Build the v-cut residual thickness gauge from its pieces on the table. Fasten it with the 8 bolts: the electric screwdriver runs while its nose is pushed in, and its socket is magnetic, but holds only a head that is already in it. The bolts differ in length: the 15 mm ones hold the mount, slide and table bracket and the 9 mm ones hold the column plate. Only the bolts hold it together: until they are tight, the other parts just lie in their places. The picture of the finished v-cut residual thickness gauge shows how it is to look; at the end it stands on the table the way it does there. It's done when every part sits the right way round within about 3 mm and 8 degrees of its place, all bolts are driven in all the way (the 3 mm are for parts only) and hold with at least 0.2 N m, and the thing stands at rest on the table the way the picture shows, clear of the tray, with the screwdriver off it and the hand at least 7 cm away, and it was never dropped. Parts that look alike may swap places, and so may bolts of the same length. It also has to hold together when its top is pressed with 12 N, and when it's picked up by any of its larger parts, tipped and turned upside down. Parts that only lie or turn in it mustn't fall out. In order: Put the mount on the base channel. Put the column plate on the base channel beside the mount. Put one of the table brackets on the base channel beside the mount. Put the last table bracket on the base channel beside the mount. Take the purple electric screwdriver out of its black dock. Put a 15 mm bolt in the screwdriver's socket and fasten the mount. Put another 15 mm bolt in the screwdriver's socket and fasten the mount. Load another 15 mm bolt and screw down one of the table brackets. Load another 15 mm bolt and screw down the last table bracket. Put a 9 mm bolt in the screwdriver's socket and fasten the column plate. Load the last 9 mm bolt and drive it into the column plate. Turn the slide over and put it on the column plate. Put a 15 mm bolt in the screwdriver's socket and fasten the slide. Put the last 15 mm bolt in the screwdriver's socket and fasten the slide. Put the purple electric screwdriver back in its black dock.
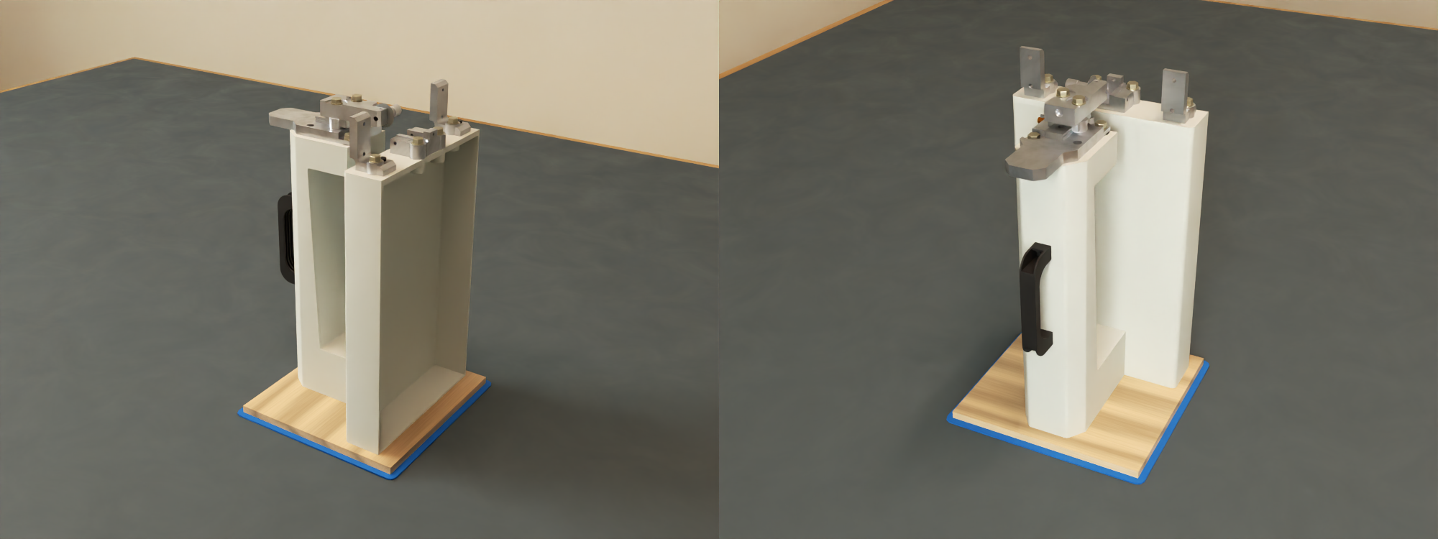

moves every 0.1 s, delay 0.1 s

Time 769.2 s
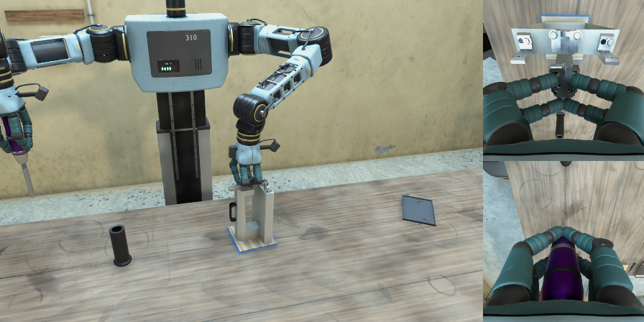C526 R376584439502600501523500403000t520493630i519505631m481509629r481491629e342549505 L503628470492600500533502406011t519514608i519487609m481494607r481506607e554545526

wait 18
L500499501
L500498501
L500498501501500498500
L501498501503500495500
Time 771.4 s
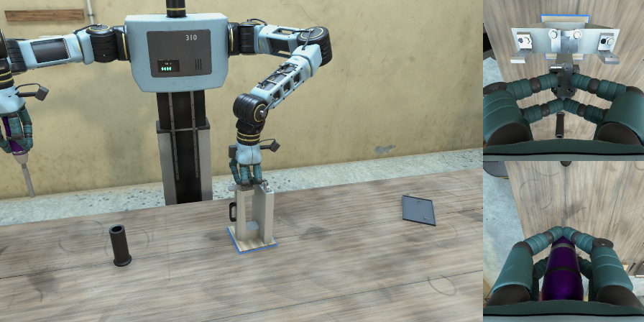C526 R376584439502600501523500403000t520493630i519505631m481509629r481491629e342549505 L503628470492600500533502406011t519514608i519487609m481494607r481506607e554545526

L501499501503500493500
L501499501503500493500
L500499502502500495500e490496492
Re502502498
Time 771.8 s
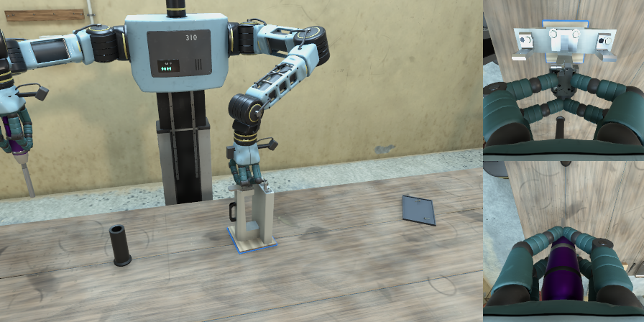C526 R376584439502600501523500403000t520493630i519505631m481509629r481491629e342549505 L503627470499600503533503406011t519514608i519487609m481494607r481506607e551545523

Le496498497
hold
hold
hold
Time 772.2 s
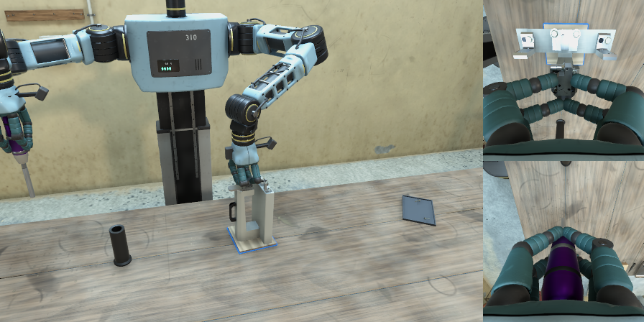C526 R376584439502600500523500403000t520493630i519505631m481509629r481491629e342549505 L503627470501600504533504406011t519514608i519487609m481494607r481506607e550543522

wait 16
L501500501500500501500
L501500501499500503500
L501499501498500506500
L501499502497500507500
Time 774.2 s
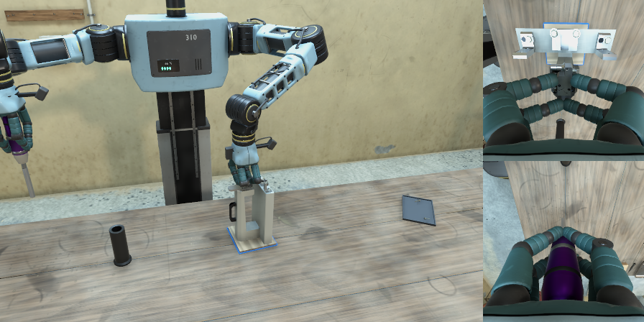C526 R376584439502600501523500403000t520493630i519505631m481509629r481491629e342549505 L503627470500600504533504406011t519514608i519487609m481494607r481506607e550544523

L501500502497500507500
L501502502
hold
L500502501
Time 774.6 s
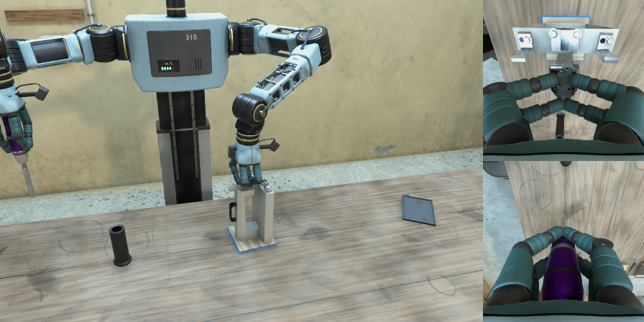C526 R377584439502600501523500403000t520493630i519505631m481509629r481491629e342549505 L503628470493600501533504406011t519514608i519487609m481494607r481506607e553545525

hold
hold
hold
hold
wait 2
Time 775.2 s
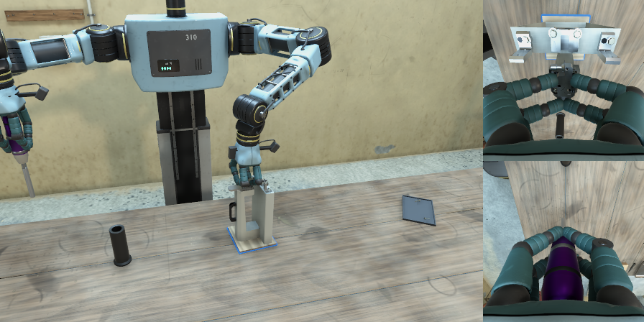C526 R376584439502600501523500403000t520493630i519505631m481509629r481491629e342549505 L503628470492600501533503406013t519515608i519486609m481493608r481507608e553545525

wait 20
Lt500498499i500505497m500503498r500497498
Lt500499499i500501499m500501499r500499499
Lt500501500i500499500m500499500r500501500
Lt500503500i500496500m500497500r500503500
Lt500505500i500495500m500493500r500507500
Lt500508501i500492500m500488501r500512501
Lt500504501i500496500m500489501r500511501
Lt500500501
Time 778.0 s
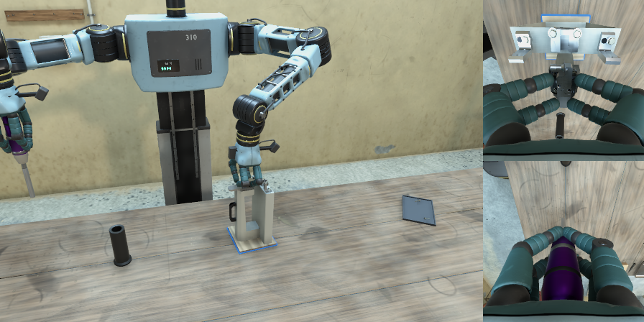C526 R376584439502600501523500403000t520493630i519505631m481509629r481491629e342549505 L503628470492600501533504406025t519521609i519480609m481485608r481515608e553545525

L501499502
L501497502t500499500
L502494502r500501500
L502487501
